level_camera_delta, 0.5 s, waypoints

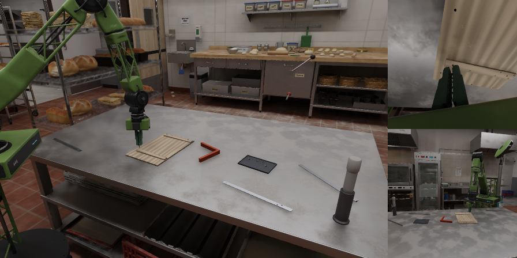R -292 566 1179, -1 99 -16, 100 0 -6, 5. Base. Camera 601, -1 38 93, 100 3 0

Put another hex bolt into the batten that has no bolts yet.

R501515498500500500495 B500500500
